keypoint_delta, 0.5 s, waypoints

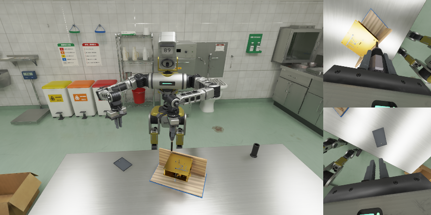R -280 597 940, 0 100 1, -70 0 -72, 12. L 59 591 850, -2 100 0, -16 -1 99, 33. Base. Camera 1650, 0 44 90, 100 0 0

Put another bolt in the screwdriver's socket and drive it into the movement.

R500500500 L499514501502500490499500510 B500500500
